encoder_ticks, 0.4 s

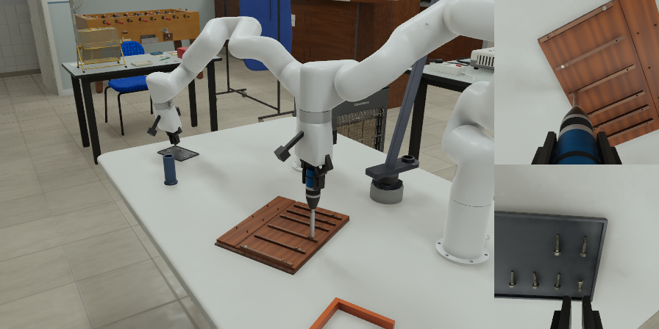R joints -17 42 -37 98 13 52 -78, 411 -778 47, -23 -9 -97, 38 -93 0, 10. L joints 27 -16 8 138 3 57 34, 365 106 199, 0 0 -100, 0 -100 0, 37. Camera 1018 978 688, -44 -81 -39, -88 48 -3
1856,2526,1630,3166,2198,2639,1161,10,2360,1867,2144,3620,2078,2701,2436,37

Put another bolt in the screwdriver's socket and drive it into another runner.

1856,2526,1629,3166,2198,2639,1161,10,2360,1863,2143,3631,2078,2694,2435,27
